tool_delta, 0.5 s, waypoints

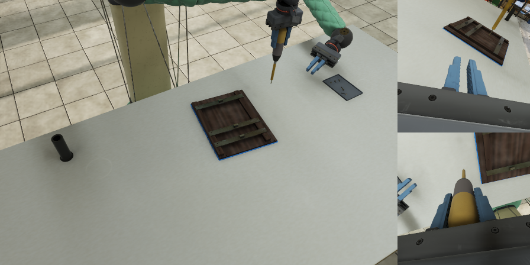R 280 667 992, 0 100 -1, -94 0 -35, 35. L 455 843 1060, -69 28 -66, -71 -12 69, 13. Base. Camera 966, -1 76 65, 100 1 0

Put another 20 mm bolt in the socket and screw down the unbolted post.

R502592555500499501490 L477442434520430470500 B500500500
